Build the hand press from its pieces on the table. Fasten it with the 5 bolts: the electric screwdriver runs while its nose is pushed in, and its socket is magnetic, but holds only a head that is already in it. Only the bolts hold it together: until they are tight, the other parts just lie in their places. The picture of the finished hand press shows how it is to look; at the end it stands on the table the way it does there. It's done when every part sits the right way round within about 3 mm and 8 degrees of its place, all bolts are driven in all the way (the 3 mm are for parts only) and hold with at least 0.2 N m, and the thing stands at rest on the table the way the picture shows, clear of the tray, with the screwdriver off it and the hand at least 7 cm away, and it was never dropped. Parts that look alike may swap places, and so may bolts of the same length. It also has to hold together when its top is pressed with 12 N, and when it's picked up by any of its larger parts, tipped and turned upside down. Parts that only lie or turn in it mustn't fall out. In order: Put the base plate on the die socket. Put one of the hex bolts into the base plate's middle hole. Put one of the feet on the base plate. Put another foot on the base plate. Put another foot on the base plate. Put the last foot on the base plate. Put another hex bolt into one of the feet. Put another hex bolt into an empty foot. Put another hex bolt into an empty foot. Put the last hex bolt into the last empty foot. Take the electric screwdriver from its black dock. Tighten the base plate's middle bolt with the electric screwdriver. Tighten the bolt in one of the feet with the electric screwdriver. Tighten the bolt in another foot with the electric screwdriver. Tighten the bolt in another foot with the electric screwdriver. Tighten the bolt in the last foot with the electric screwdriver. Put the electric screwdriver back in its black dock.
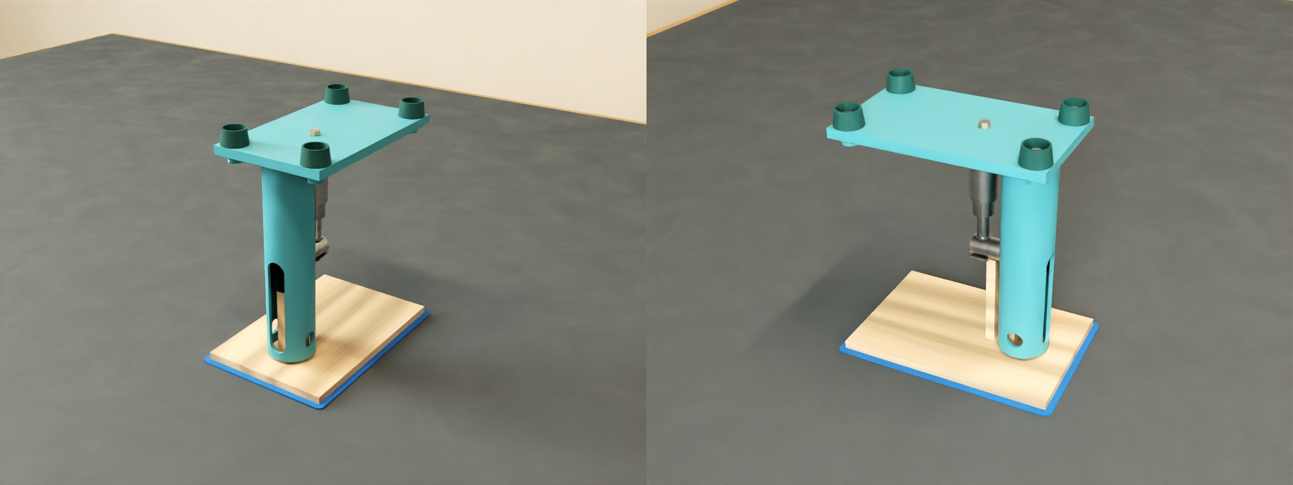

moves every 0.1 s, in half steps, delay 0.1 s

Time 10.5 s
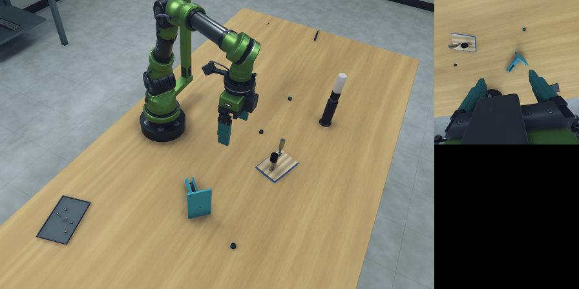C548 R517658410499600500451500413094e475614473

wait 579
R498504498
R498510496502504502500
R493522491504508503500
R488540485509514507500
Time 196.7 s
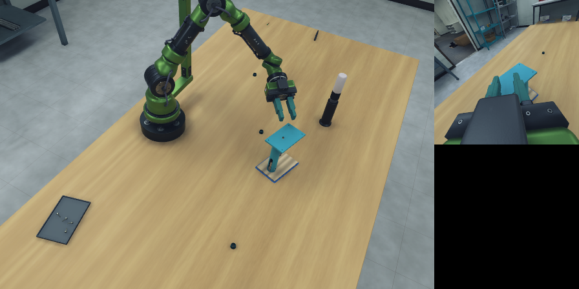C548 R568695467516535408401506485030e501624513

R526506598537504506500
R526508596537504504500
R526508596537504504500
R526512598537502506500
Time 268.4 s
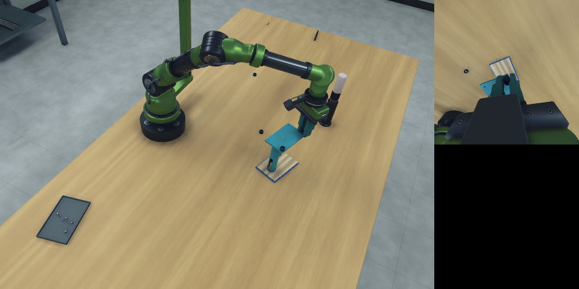C548 R580704455499600500551500414016e504633462

R498506502496500497500
R496508502494500497500
R496508500494500497500
hold
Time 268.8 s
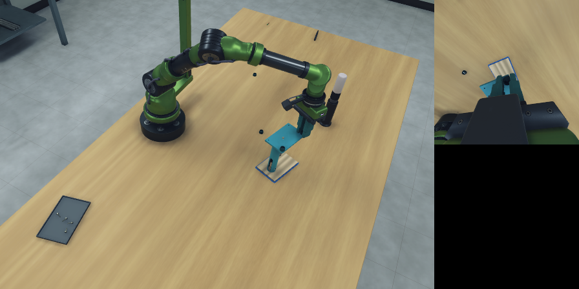C548 R580706455502600496551495414016e502631463

R500502500
hold
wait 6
R500502500500500498510
hold
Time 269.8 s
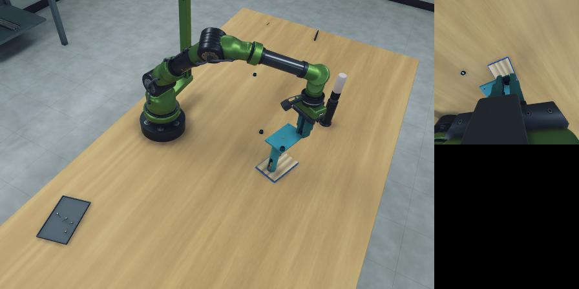C548 R580706455502600496551495414016e502631463

hold
hold
hold
hold
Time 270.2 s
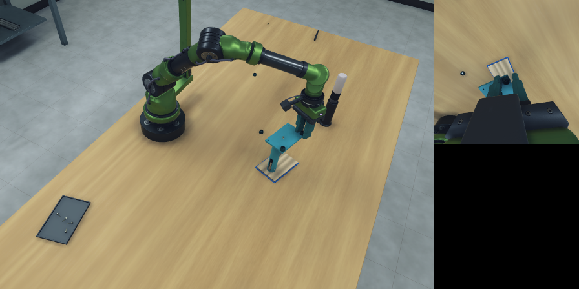C548 R580706455503600495551494414026e502631463

hold
hold
hold
hold
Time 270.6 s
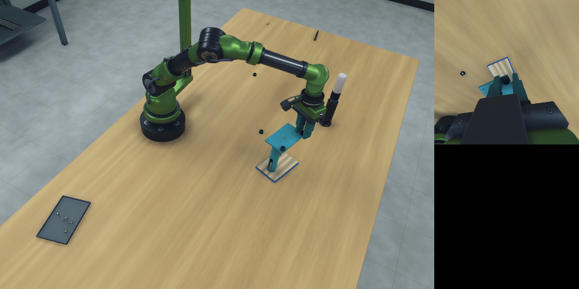C548 R580706455503600495551494414026e502631463

hold
hold
hold
hold
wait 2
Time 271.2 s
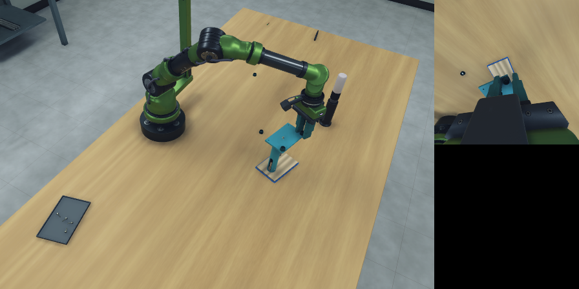C548 R580706455503600495551494414026e502631463

hold
hold
hold
hold
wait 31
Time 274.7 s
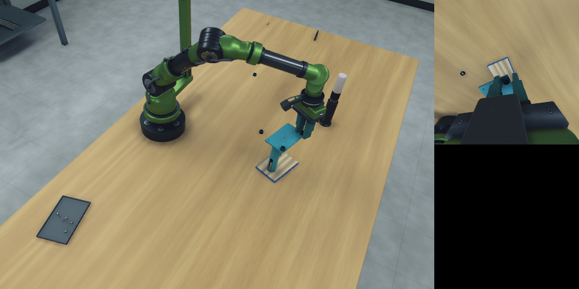C548 R580706455503600495551494414026e502631463

hold
hold
hold
hold
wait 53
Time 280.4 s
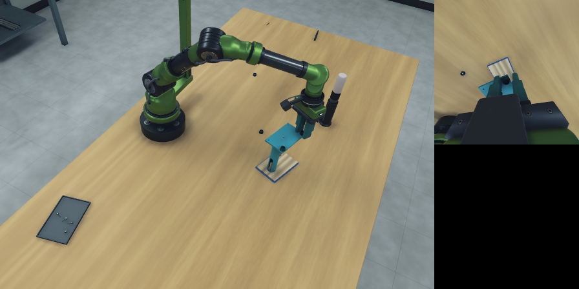C548 R580706455503600495551495414026e502631463

hold
hold
hold
hold
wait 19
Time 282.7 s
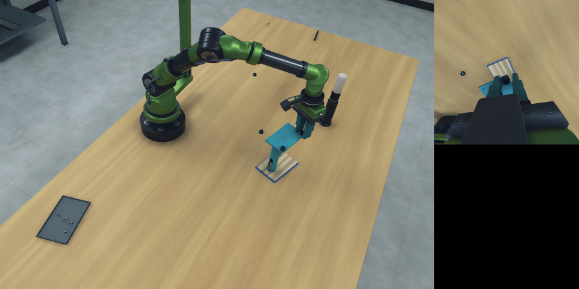C548 R580706455503600495551495414026e502631463

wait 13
R500494502
R500484502
R497468504500498500500
R491456511500496502504
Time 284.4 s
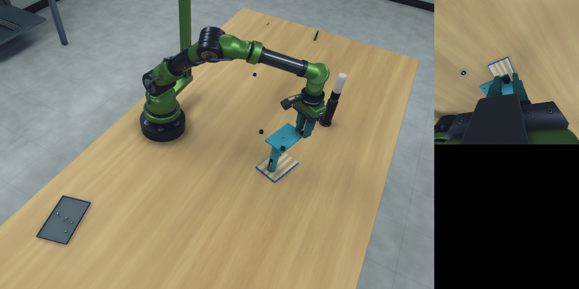C548 R580703455503600496551495414026e501630464

R478456531500486502500
R460466555500476502500
R448480569502470502500
R442490573502468504500
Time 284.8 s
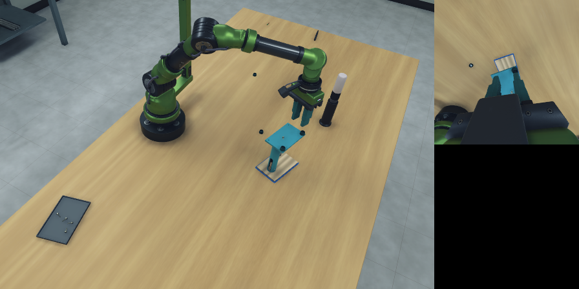C548 R573695464502600496562496422030e494623469

R444512573502468504500
R448536569502470504500e469482514
R457558558502476502500
R467574546502482502500
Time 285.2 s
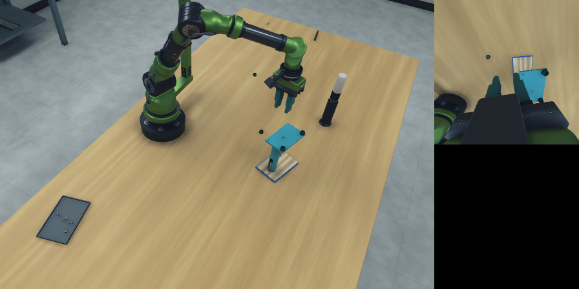C548 R562700479501600498578498438030e487618472

R472584538502486502500
R475588529502488502500
R479588527502488502500
R483584524502490500500
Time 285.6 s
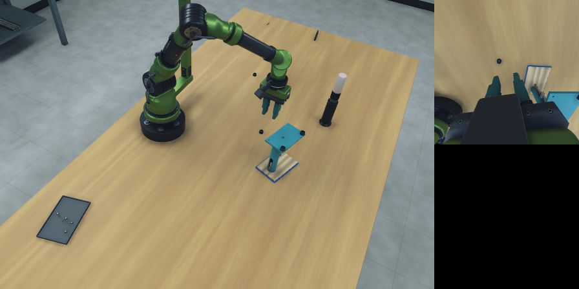C548 R556718487500600499585500447030e492621470

R488574520500492500500
R494564513500494500500
R497548508
R498530502
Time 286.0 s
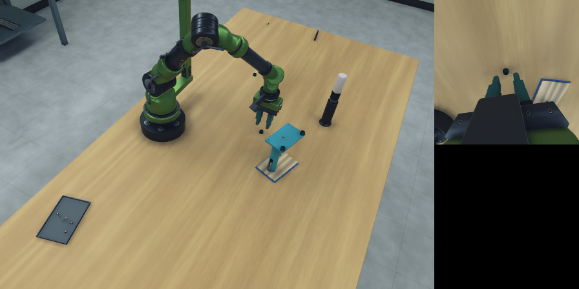C548 R553734491500600500588500452030e499626469

R500514500
hold
hold
hold
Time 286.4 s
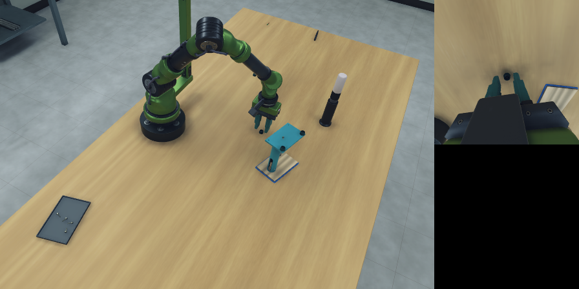C548 R553736491500600500588500452030e500627468

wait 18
R500506500
R498514500
R498520500
R500520500
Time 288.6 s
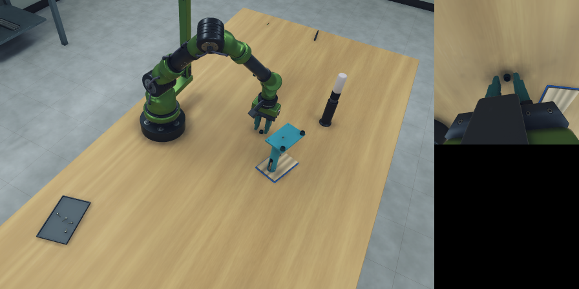C548 R553739491500600500587500452030e501628468

R500514500
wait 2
R500500500500500500497
R500500500500500500496
R500500500500500500508
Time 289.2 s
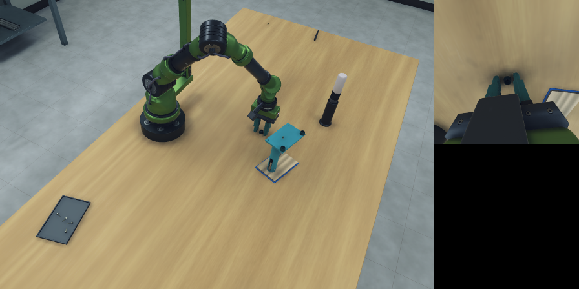C548 R553741491500600500588500452030e503629468

hold
R500500500500500500497
hold
hold
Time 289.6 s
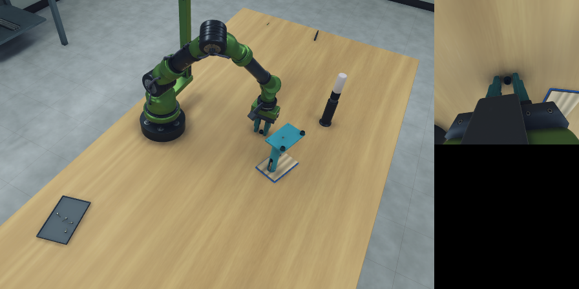C548 R553741491500600500588500452028e503629468

R500500500500500500508
R500500500500500500497
hold
hold
